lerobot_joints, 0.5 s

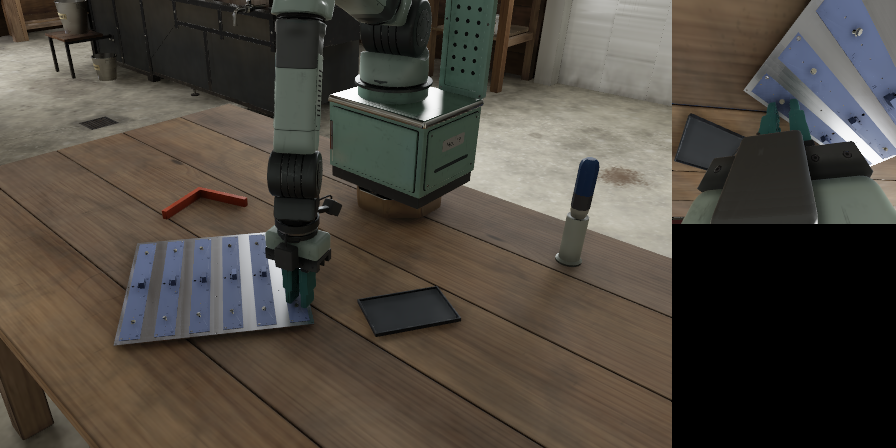R joints -16 58 7 104 -18 19 19, 435 139 24, 0 0 -100, 29 -96 0, 18. Camera 975 748 609, -63 -61 -48, -70 72 0
{"j1.pos": -16.2, "j2.pos": 58.1, "j3.pos": 6.6, "j4.pos": 103.8, "j5.pos": -17.5, "j6.pos": 19.3, "j7.pos": 19.4, "grip.pos": 19}

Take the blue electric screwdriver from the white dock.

{"j1.pos": -15.7, "j2.pos": 54.9, "j3.pos": 7.4, "j4.pos": 105.0, "j5.pos": -17.1, "j6.pos": 21.4, "j7.pos": 19.0, "grip.pos": 19}
